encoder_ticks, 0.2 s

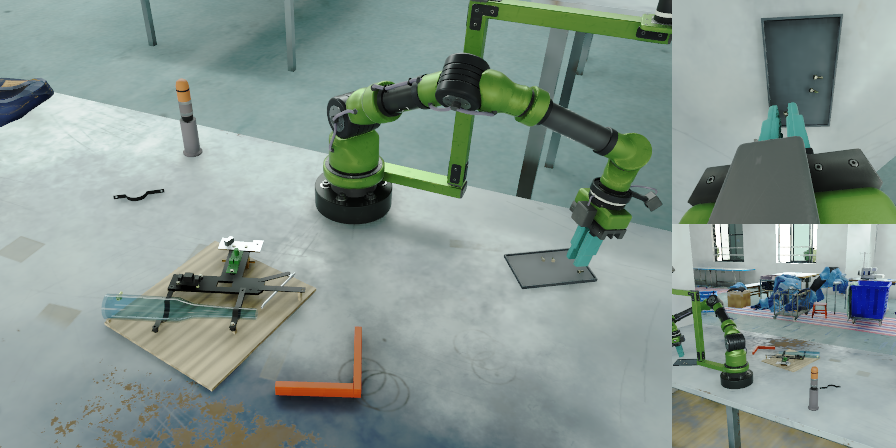R joints -57 56 50 80 -74 89 138, 56 479 46, 12 -14 -98, -76 -65 0, 12. Camera 1054 430 787, -73 -33 -60, -41 91 0
1396,2683,2613,2955,1212,3057,3615,12

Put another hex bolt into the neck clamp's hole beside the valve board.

1400,2695,2620,2956,1201,3053,3623,13
